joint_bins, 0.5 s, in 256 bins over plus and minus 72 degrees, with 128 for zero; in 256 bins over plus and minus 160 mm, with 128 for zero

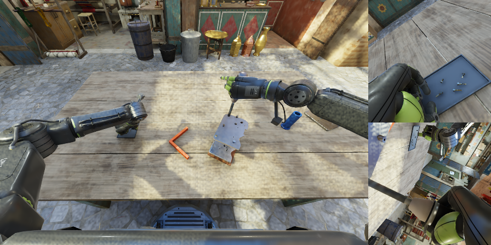R joints 81 69 -83 114 97 -18 -91, 552 -190 275, 93 14 -35, -17 98 -6, 0, tips 15 41 123, 21 47 124, 4 45 121, -12 47 122, -28 89 109. L joints 69 40 -89 94 43 -102 144, 514 282 36, 18 -2 -98, -8 -100 1, 5, tips 18 -32 107, 18 -61 108, 6 -44 74, -10 -40 66, -22 -39 59. Torso joints 384. Base. Head 0 50. Camera 100 0 588, 64 0 -77, 0 -100 0

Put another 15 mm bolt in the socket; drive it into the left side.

127 128 129 128 127 132 126 0 128 128 128 128 128 128 128 128 128 128 128 128 128 128 128 127 128 130 122 130 127 129 13 128 128 128 128 128 128 128 128 128 128 128 128 128 128 128 128 128 128 128 128 128
